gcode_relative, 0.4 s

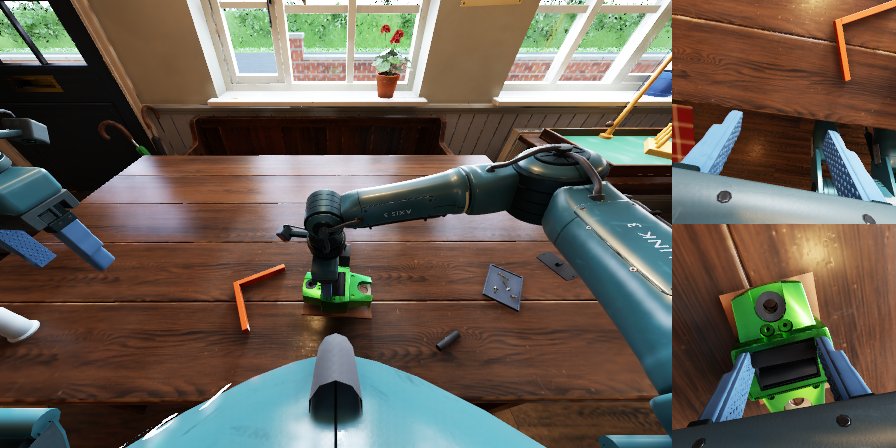R 401 17 77, 8 0 -100, 99 -7 8, 59. L 296 348 285, -1 -1 -100, -7 -100 1, 76. Base. Head 0 43. Camera 112 0 516, 73 0 -68, 0 -100 0

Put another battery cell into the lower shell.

T1 G91 G1 X-2.2 Y-0.4 Z-2.3 A0.0 B2.1 C0.0 S49.4
